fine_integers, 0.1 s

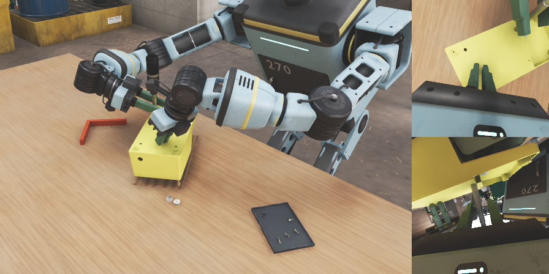R 538 -146 159, -58 72 -38, -80 -59 11, 32. L 612 -46 126, 0 -52 -86, -100 0 0, 8. Base. Camera 1160 668 656, -61 -61 -51, -71 70 0
53767,-14636,15854,-20231,11198,14320,3213,61177,-4558,12638,19162,-19187,5364,821,0,0,0

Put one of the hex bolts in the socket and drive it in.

53976,-14683,15574,-19710,11920,13753,3213,61181,-4450,11349,19277,-19215,5118,912,1,8,0
